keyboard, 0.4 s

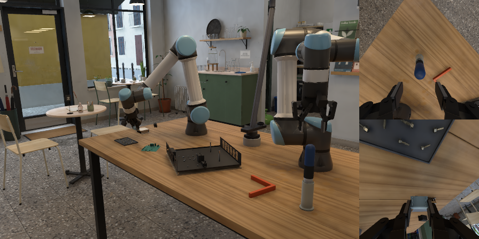R -310 490 1998, 9 84 53, -85 -22 49, 29. L 432 268 1006, 0 100 0, -99 0 14, 60. Camera 567, -1 22 97, 100 3 0

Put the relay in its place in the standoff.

R> d73 r8 s52 k6 e4 j11 x10
